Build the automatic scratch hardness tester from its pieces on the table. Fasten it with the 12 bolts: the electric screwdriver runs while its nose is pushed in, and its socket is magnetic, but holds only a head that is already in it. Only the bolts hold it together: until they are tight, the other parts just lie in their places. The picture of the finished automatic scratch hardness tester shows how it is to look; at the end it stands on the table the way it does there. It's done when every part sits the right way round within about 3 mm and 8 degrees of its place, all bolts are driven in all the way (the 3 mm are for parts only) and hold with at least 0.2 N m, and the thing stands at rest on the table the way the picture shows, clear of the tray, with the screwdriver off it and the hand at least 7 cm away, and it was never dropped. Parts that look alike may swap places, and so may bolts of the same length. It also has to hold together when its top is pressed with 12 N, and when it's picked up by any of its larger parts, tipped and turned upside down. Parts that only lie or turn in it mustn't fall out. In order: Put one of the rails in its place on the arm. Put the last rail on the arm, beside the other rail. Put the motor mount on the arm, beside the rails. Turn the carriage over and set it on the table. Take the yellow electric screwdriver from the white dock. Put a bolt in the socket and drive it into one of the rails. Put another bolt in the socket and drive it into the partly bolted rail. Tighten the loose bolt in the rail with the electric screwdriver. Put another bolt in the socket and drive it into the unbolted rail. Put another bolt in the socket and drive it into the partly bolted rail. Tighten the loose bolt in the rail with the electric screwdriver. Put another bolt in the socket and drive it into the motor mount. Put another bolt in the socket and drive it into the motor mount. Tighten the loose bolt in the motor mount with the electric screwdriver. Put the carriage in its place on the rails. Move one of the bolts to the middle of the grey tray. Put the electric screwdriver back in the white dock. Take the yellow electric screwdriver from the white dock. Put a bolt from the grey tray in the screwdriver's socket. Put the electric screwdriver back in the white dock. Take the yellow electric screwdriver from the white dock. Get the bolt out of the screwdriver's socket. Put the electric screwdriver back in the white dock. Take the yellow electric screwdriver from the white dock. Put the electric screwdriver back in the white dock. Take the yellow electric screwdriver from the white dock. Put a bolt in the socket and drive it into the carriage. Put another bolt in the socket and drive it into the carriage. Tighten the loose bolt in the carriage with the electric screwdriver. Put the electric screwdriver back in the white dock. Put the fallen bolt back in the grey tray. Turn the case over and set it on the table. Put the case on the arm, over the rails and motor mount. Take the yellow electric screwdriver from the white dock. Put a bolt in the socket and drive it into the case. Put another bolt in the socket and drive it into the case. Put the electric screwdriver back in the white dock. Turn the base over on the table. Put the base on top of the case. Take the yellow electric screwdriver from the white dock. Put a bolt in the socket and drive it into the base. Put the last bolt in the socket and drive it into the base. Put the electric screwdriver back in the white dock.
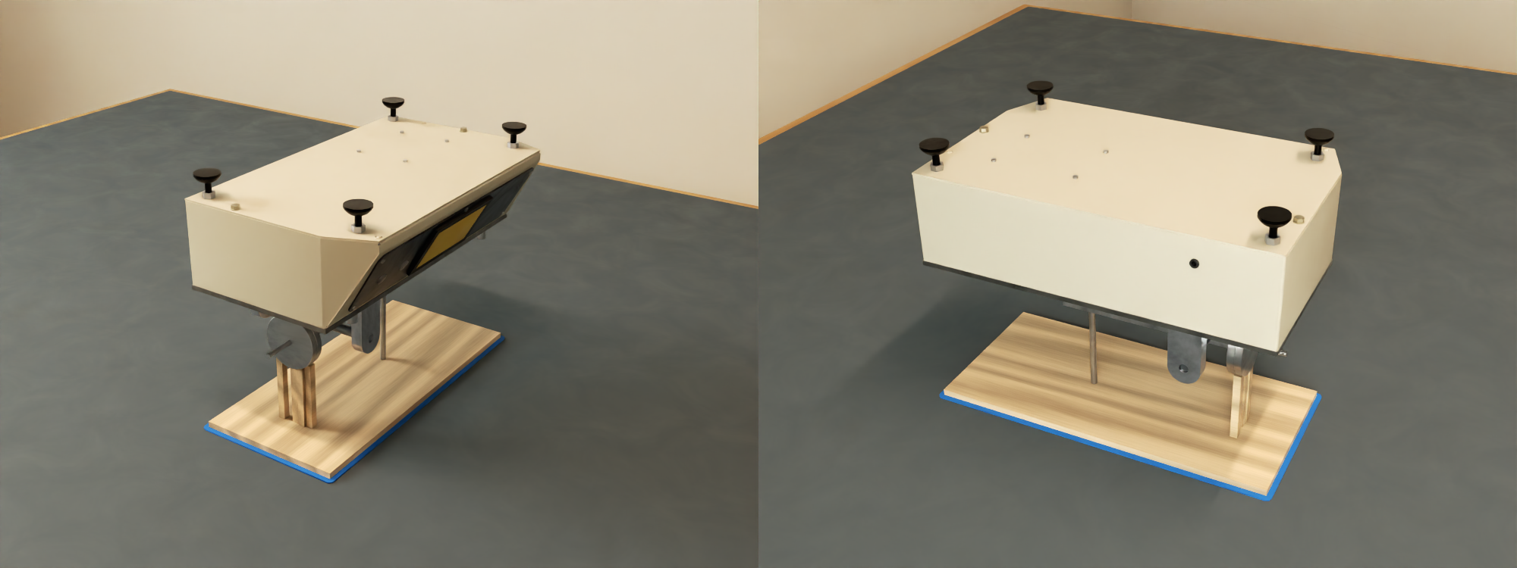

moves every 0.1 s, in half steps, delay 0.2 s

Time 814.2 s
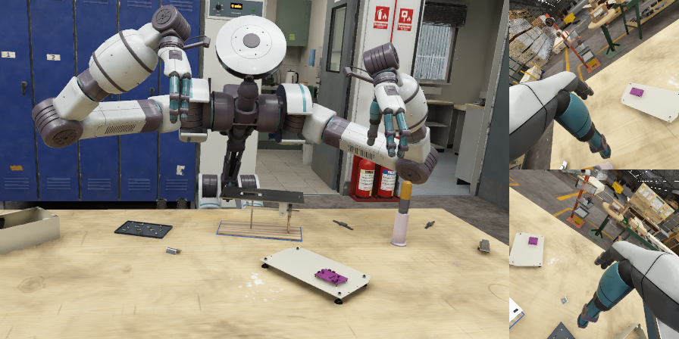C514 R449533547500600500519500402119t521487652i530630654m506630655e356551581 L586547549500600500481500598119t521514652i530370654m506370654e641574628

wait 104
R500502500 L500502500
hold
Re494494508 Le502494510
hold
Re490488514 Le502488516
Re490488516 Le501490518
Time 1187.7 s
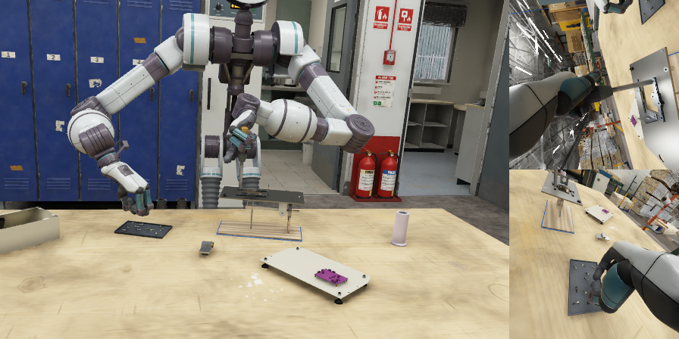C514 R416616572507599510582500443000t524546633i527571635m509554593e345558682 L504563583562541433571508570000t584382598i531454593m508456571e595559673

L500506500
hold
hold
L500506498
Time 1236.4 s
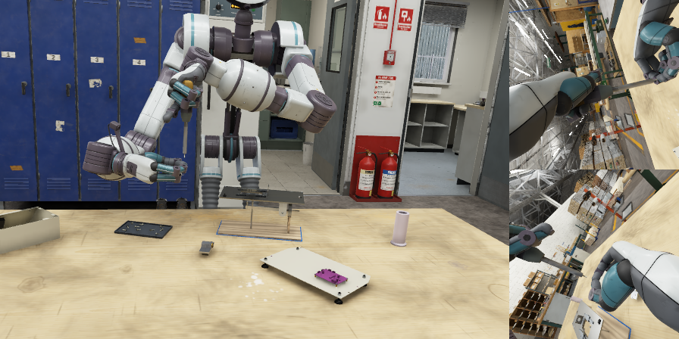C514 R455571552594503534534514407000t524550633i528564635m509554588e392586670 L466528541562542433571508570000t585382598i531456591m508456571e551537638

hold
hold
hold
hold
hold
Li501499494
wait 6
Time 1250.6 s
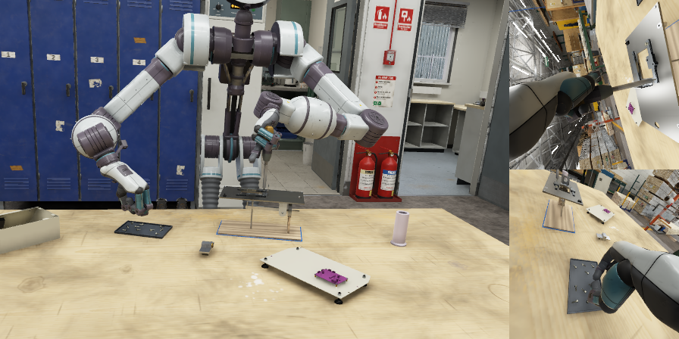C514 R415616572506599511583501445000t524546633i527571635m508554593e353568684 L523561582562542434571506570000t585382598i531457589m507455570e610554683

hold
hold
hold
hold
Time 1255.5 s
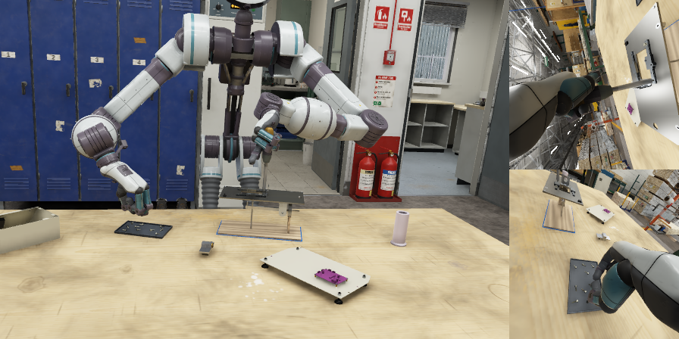C514 R415616572506599511583501445000t524546633i527571635m508554593e353568684 L523562582562542434571506570000t584382598i531457589m507455570e610555683

hold
hold
hold
hold
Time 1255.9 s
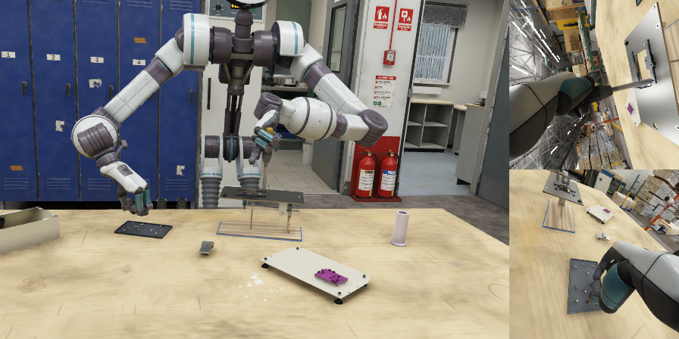C514 R415616572506599511583501445000t524546633i527571635m508554593e353568684 L523562582562542434571506570000t584382598i531457589m507455570e610555683

hold
hold
hold
hold
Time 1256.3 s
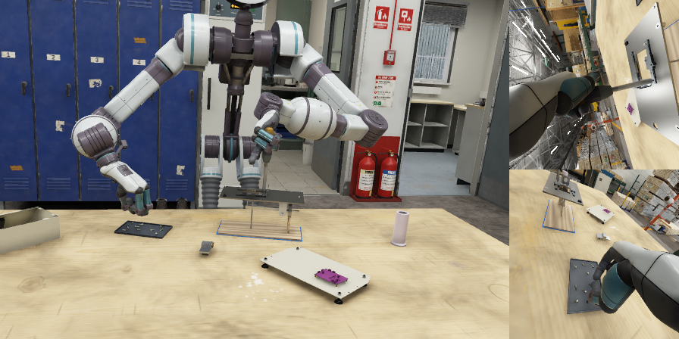C514 R415616572506599511583501445000t524546633i527571635m508554593e353568684 L523562582562542434571506570000t584382598i531457589m507455570e610555683

hold
hold
hold
hold
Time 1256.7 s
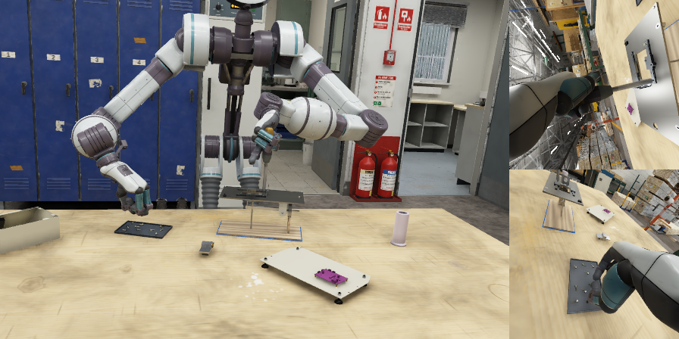C514 R415616572506599511583501445000t524546633i527571635m508554593e353568684 L523562582562542434571506570000t584382598i531457589m507455570e610555683

hold
hold
hold
hold
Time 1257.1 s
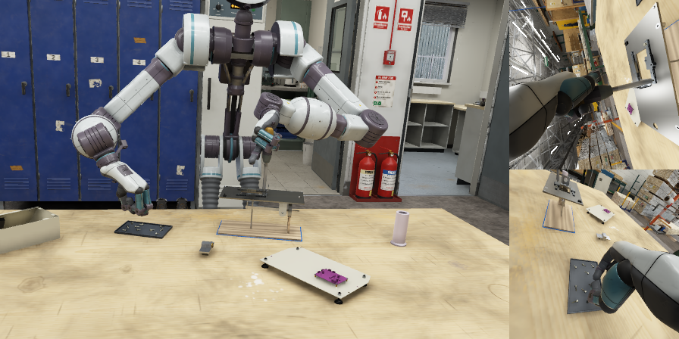C514 R415616572506599511583501445000t524546633i527571635m508554593e353568684 L523562582562542434571506570000t584382598i531457589m507455570e610555683

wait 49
L500502500
L500504500498500498500
L500506500
L500510500498500498500
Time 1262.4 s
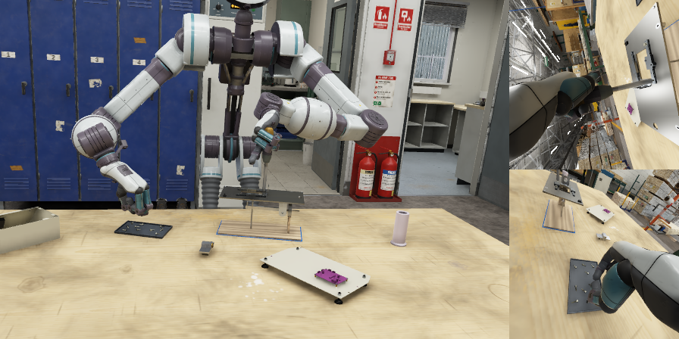C514 R415616572506599511583501445000t524546633i527571635m508554593e353568684 L523562582562542434571506570000t584382598i531457589m507455569e610555683

L500510500i501499494
L500508502
L500506500
L501506494
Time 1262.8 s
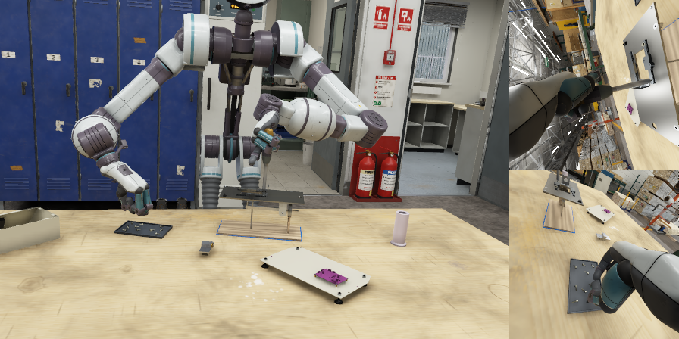C514 R415616572506599511583501445000t524546633i527571635m508554593e353568684 L523563582562541433571506570000t584382598i531457589m507455569e610555683

L501504496
L502504502
L500504502i500499494
L499506496
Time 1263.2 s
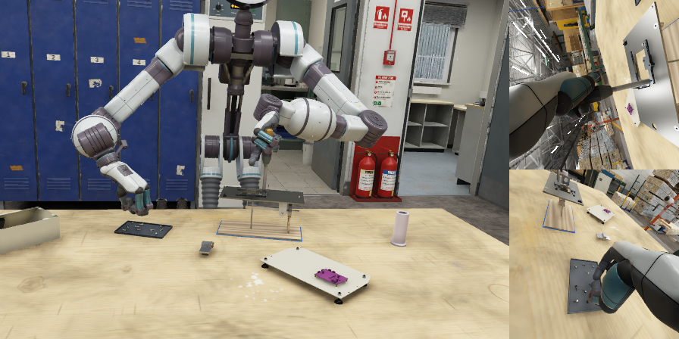C514 R415616572506599511583501445000t524546633i527571635m508554593e353568684 L523563582562542434571506570000t584382598i531458589m507455569e610555683

L501506496
hold
L502506500
L500506500
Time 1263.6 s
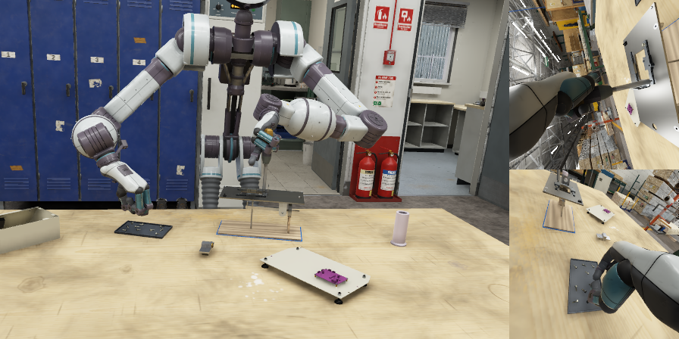C514 R415616572506599511583501445000t524546633i527571635m508554593e353568684 L523563582562542434571506570000t584382598i531458589m507455569e610555683

hold
L503504496
hold
L500506498
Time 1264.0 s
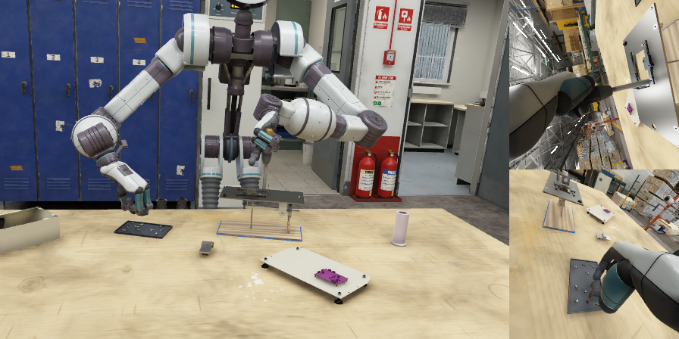C514 R415616572506599511583501445000t524546633i527571635m508554593e353568684 L523563582562542434571506570000t584382598i531458589m507455569e610555683

L498506500i501499494
hold
hold
L500506498
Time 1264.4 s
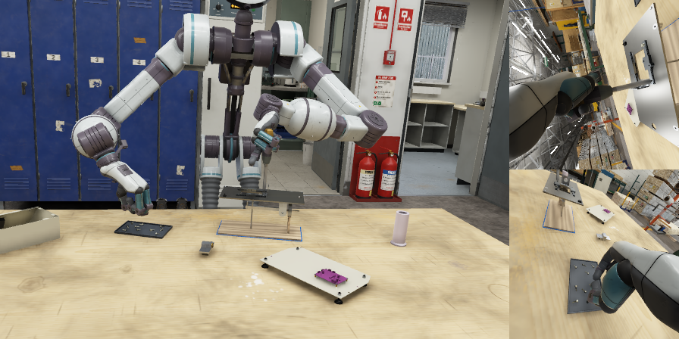C514 R415616572506599511583501445000t524546633i527571635m508554593e353568684 L523563582562542434571506570000t584382598i531458589m507455569e610555683

hold
hold
hold
hold
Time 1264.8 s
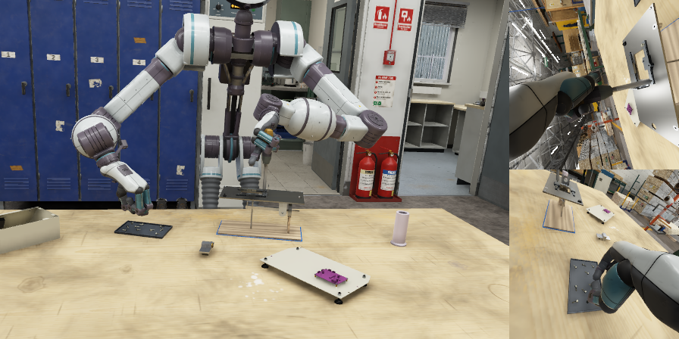C514 R415616572506599511583501445000t524546633i527571635m508554593e353568684 L523563582562542434571506570000t584382598i531458589m507455569e610555683

hold
hold
hold
hold
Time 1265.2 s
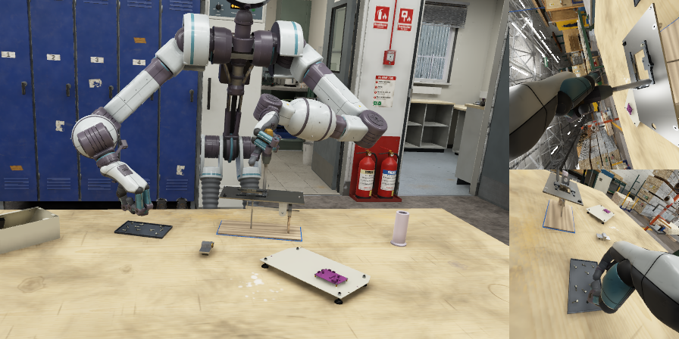C514 R415616572506599511583501445000t524546633i527571635m508554593e353568684 L523563582562542434571506570000t584382598i531458589m507455569e610555683

hold
hold
hold
hold
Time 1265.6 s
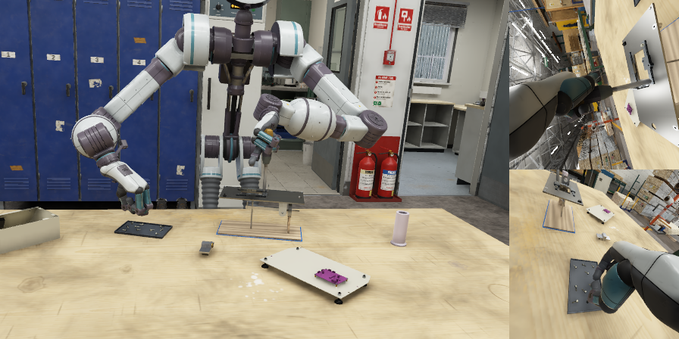C514 R415616572506599511583501445000t524546633i527571635m508554593e353568684 L523563582562542434571506570000t584382598i531458589m507455569e610555683

hold
hold
hold
hold
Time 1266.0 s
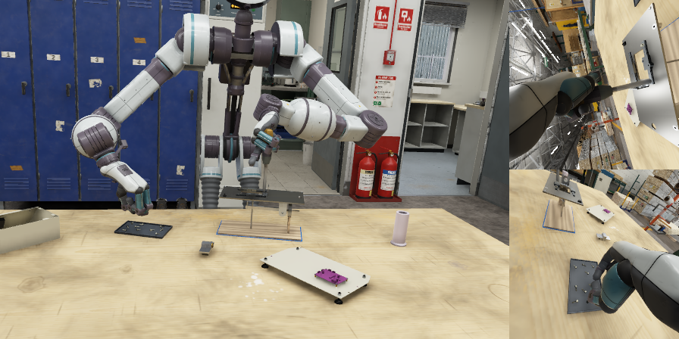C514 R415616572506599511583501445000t524546633i527571635m508554593e353568684 L523563582562542434571506570000t584382598i531458589m507455569e610555683

hold
hold
hold
hold
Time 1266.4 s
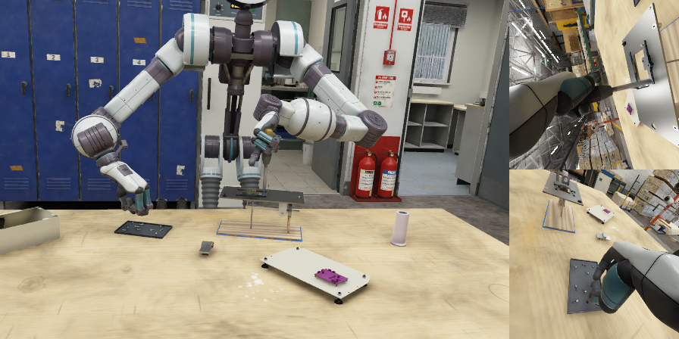C514 R415616572506599511583501445000t524546633i527571635m508554593e353568684 L523563582562542434571506570000t584382598i531458589m507455569e610555683

hold
hold
hold
hold
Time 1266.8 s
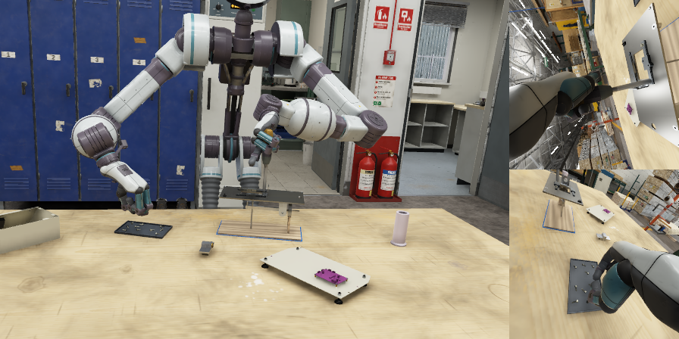C514 R415616572506599511583501445000t524546633i527571635m508554593e353568684 L523564582562542434571506570000t584382598i531458589m507455569e610555683

hold
hold
hold
hold
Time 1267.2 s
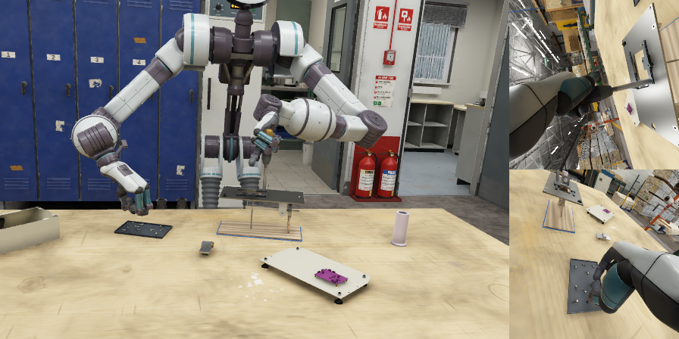C514 R415616572506599511583501445000t524546633i527571635m508554593e353568684 L523564582562542434571506570000t584382598i531458589m507455569e610555683

L502504498
Le502496500
Li500499494
L500504498
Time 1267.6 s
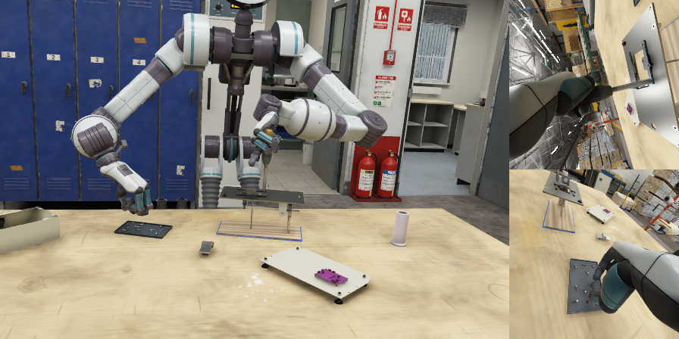C514 R415616572506599511583501445000t524546633i527571635m508554593e353568684 L523564582562542434571506570000t584382598i531458589m507455569e610555684

L500506498
hold
hold
hold
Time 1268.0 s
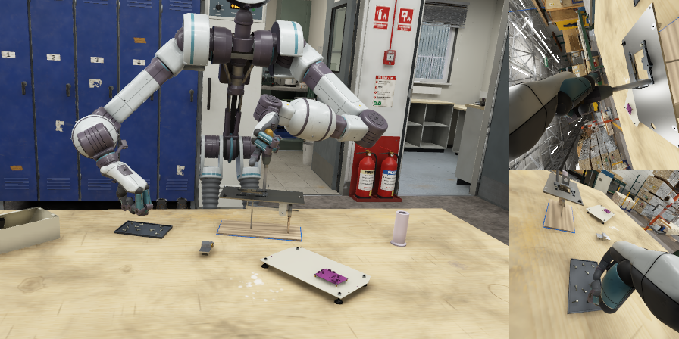C514 R415616572506599511583501445000t524546633i527571635m508554593e353568684 L523564582562542434571506570000t584382598i531458588m507455569e610555683

hold
L500506498
hold
hold
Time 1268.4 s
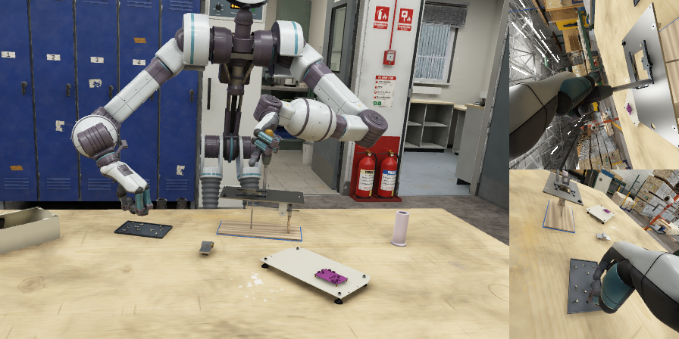C514 R415616572506599511583501445000t524546633i527571635m508554593e353568684 L523564582562542434571506570000t584382598i531458588m507455569e610555683

hold
Li501499494
Li501499494
hold
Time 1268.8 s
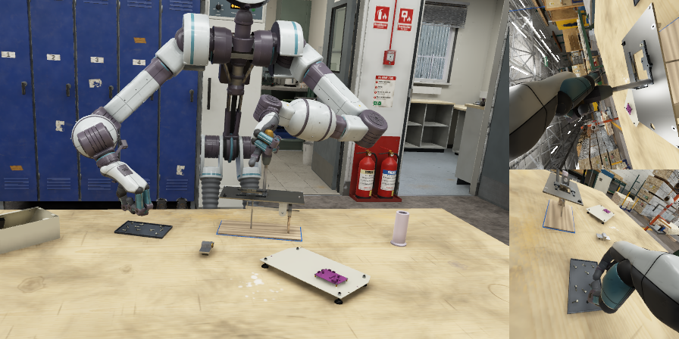C514 R415616572506599511583501445000t524546633i527571635m508554593e353568684 L523564582562542434571506570000t584382598i531459587m508456568e610555683

hold
hold
hold
L502506498
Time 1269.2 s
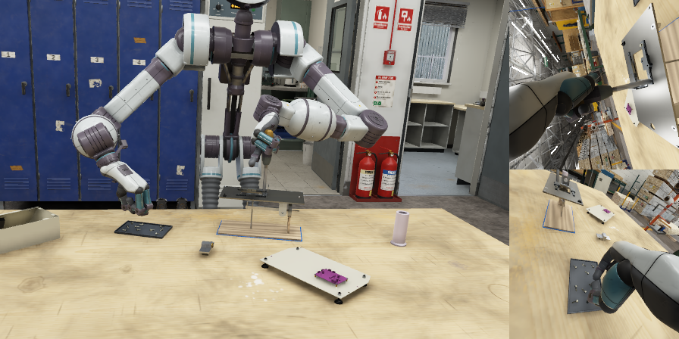C514 R415616572506599511583501445000t524546633i527571635m508554593e353568684 L523564582562542434571506570000t584382598i531458588m507455569e610555683

hold
L500506498
hold
L500504498
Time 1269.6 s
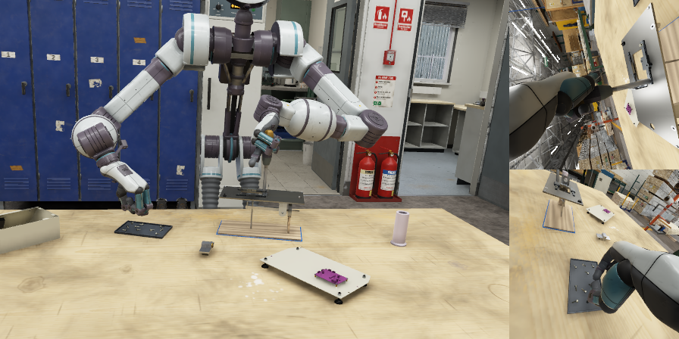C514 R415616572506599511583501445000t524546633i527571635m508554593e353568684 L523564582562542434571506570000t584382598i531458588m507455569e610555684

hold
hold
hold
hold
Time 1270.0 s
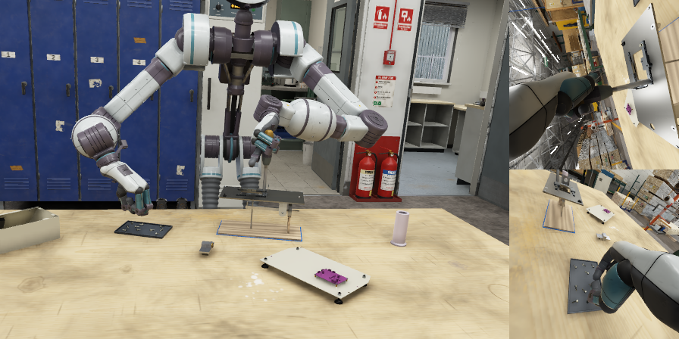C514 R415616572506599511583501445000t524546633i527571635m508554593e353568684 L523564582562542434571506570000t584382598i531458588m507455569e610555684

hold
hold
hold
hold
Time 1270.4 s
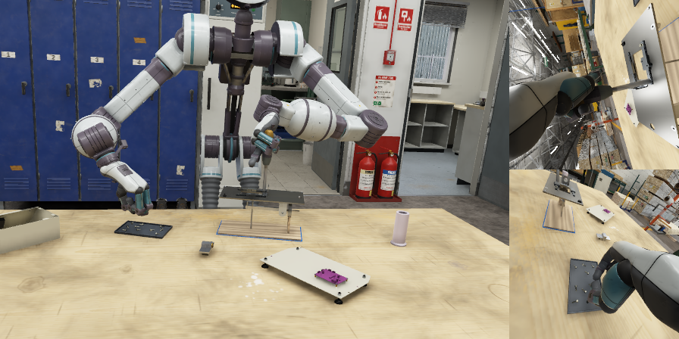C514 R415616572506599511583501445000t524546633i527571635m508554593e353568684 L523564582562542434571506570000t584382598i531458588m507455569e610555684

hold
hold
L500502498
L500498498
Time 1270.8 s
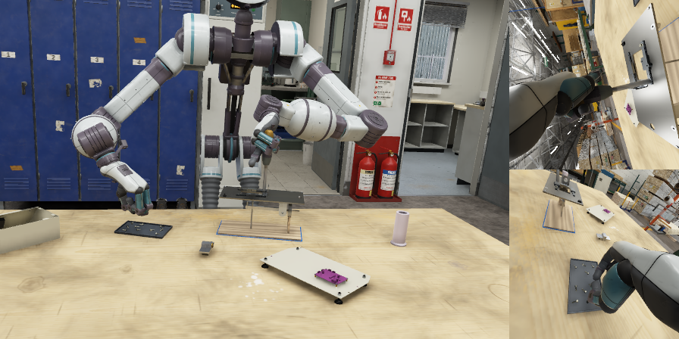C514 R415616572506599511583501445000t524546633i527571635m508554593e353568684 L523564582562542434571506570000t584382598i531458588m507455569e610555684

L500494498
L500496498500500500500
hold
hold
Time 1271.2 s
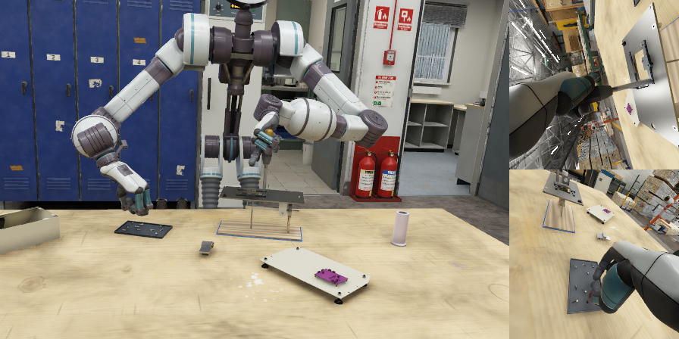C514 R415616572506599511583501445000t524546633i527571635m508554593e353568684 L523563582562542434571506570000t584382598i531458588m508455569e610555683

L500498500
hold
hold
hold
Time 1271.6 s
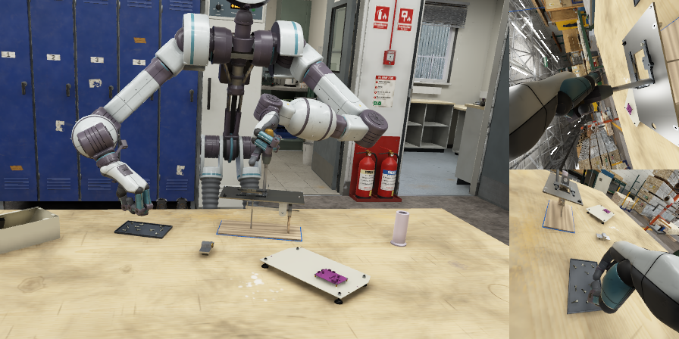C514 R415616572506599511583501445000t524546633i527571635m508554593e353568684 L523563582562542434571506570000t584382598i531458588m508455569e610555683

hold
hold
hold
hold
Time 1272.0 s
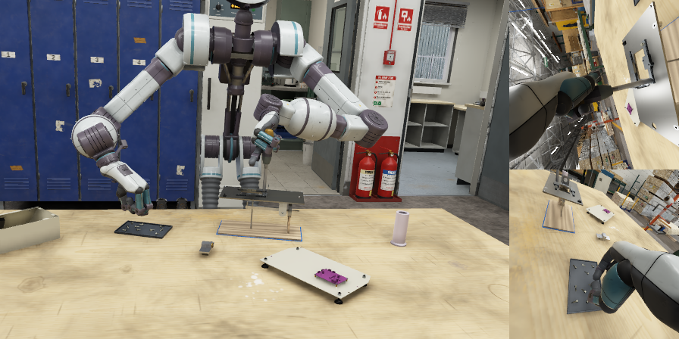C514 R415615572506599511583501445000t524546633i527571635m508554593e353568684 L523563582562542434571506570000t584382598i531458588m508455569e610555683

hold
hold
hold
hold
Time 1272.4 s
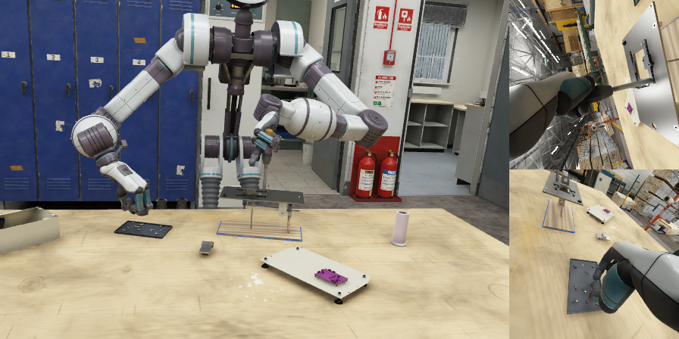C514 R415616572506599511583501445000t524546633i527571635m508554593e353568684 L523563582562541433571506570000t584382598i531458588m508455569e610555683

hold
hold
hold
hold
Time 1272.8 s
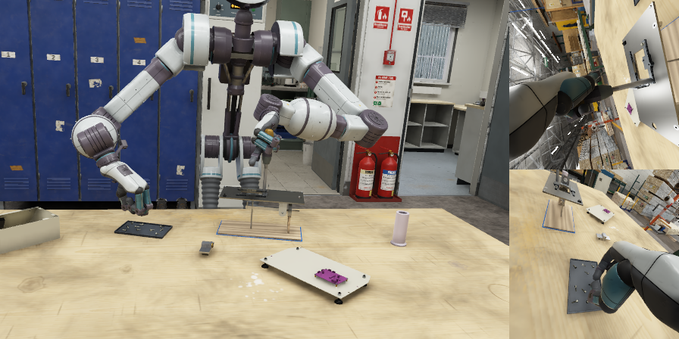C514 R415616572506599511583501445000t524546633i527571635m508554593e353568684 L523563582562541433571506570000t584382598i531458588m508455569e610555683

hold
hold
hold
hold
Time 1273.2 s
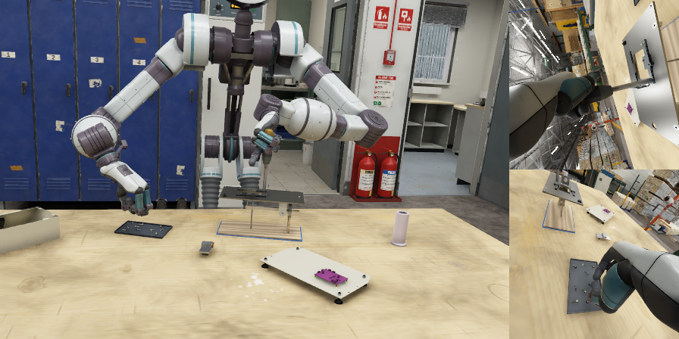C514 R415616572506599511583501445000t524546633i527571635m508554593e353568684 L523563582562541433571506570000t584382598i531458588m508455569e610555683

hold
hold
hold
hold
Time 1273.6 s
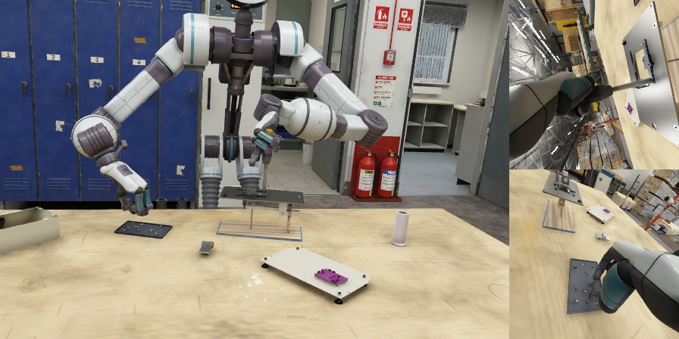C514 R415616572506599511583501445000t524546633i527571635m508554593e353568684 L523563582562542434571506570000t584382598i531458588m508455569e610555683

L500496500
L500494500
L498488502500498502500
L493484503
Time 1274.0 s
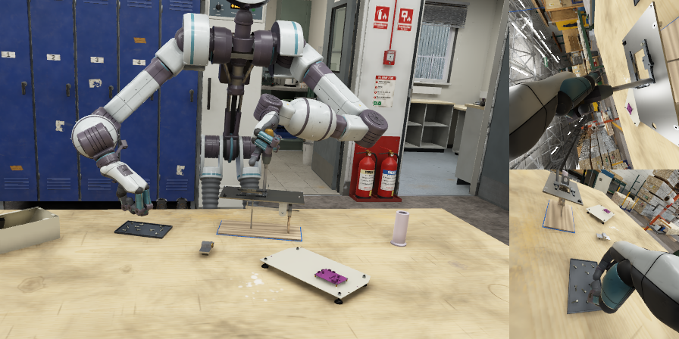C514 R415616572506599511583501445000t524546633i527571635m508554593e353568684 L523563582562542434571506570000t584382598i531458588m508455569e610555683

L479486504
L465488503
L450494505e463510468
L440498505
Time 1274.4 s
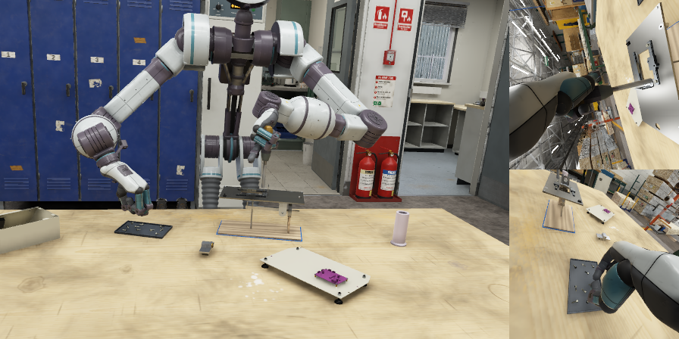C514 R415616572506599511583501445000t524546633i527571635m508554593e353568684 L521561582562542434571506571000t584382598i531458588m508455569e608555682

L440500505
L446502504
L463502503
L477502502
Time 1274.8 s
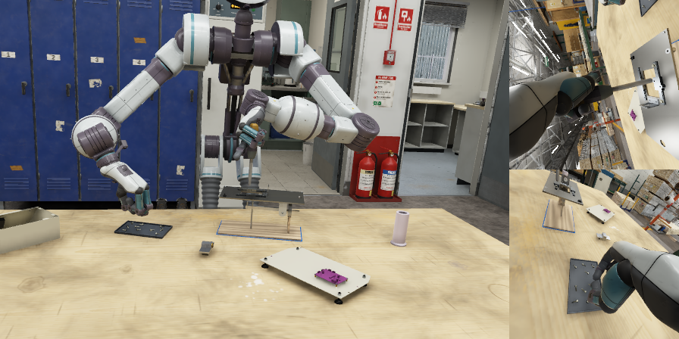C514 R415616572506599511583501445000t524546633i527571635m508554593e353568684 L510560583562542434571506571000t584382598i531458588m508455569e599558675

L489502502
hold
hold
hold
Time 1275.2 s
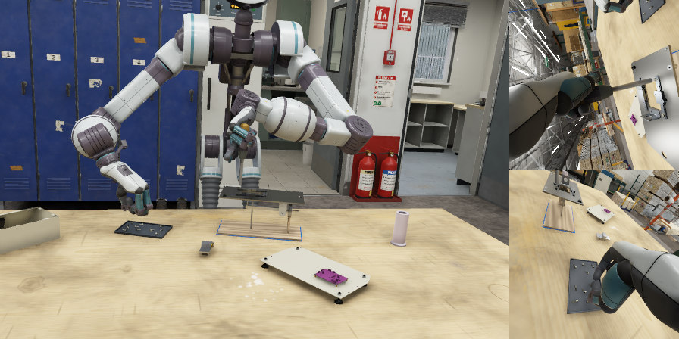C514 R415616572506599511583501445000t524546633i527571635m508554593e353568684 L504561583563541434571506571000t584382598i531458588m508455569e594560673

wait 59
L500502500
L500504500502500500500
L500506498
L500506498
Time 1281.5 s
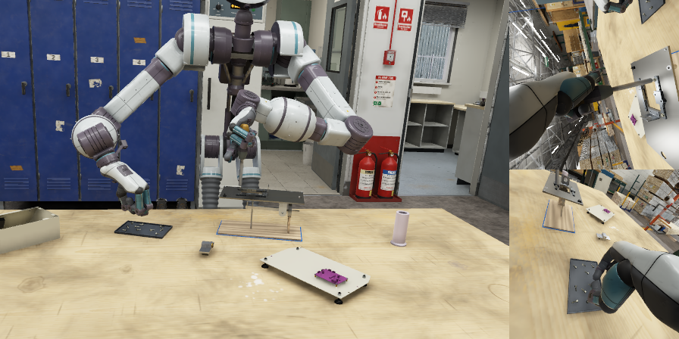C514 R415616572506599511583501445000t524546633i527571635m508554593e353568684 L504561583563542434571506571000t584382598i531458588m508455569e594560673

L500506500502502500500
L500504500
L500506500500500500500e502496498
L500510500
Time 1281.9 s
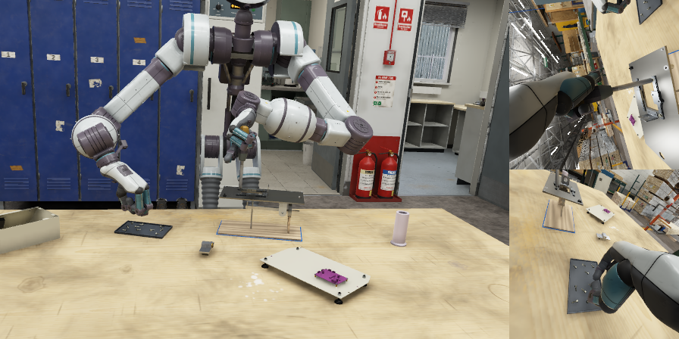C514 R415616572506599511583501445000t524546633i527571635m508554593e353568684 L504562583562542434571505570000t584382598i531458588m508455569e594561673

L500512500498500498500
L500512500
L500510502
hold
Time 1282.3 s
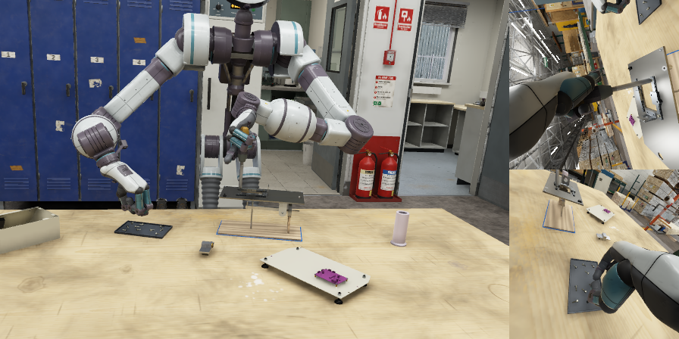C514 R415616572506599511583501445000t524546633i527571635m508554593e353568684 L504563583562542434571506570000t584382598i531459588m508455569e594560673

L500508498
hold
L500506500
hold
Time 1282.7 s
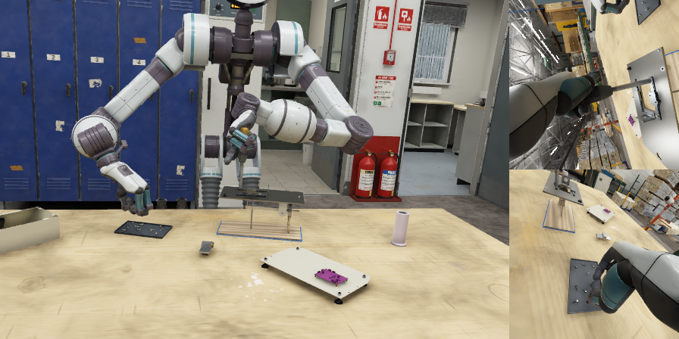C514 R415616572506599511583501445000t524546633i527571635m508554593e353568684 L504564583562542434571506570000t584382598i531459587m507455569e594561673

hold
L498504498
L500504498
L502504500
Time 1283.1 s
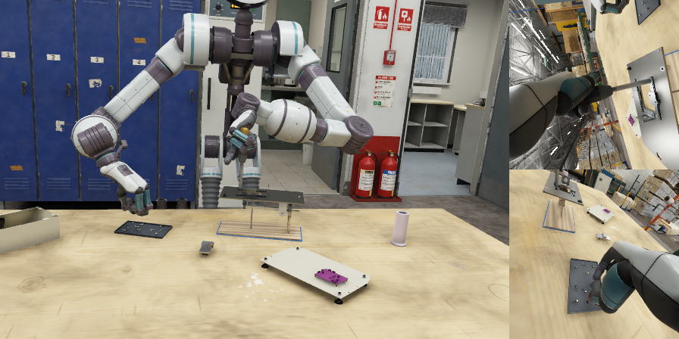C514 R415616572506599511583501445000t524546633i527571635m508554593e353568684 L504564583562542434571506570000t584382598i531459587m507455569e594561673

L500506500
L498506500
hold
L502504498
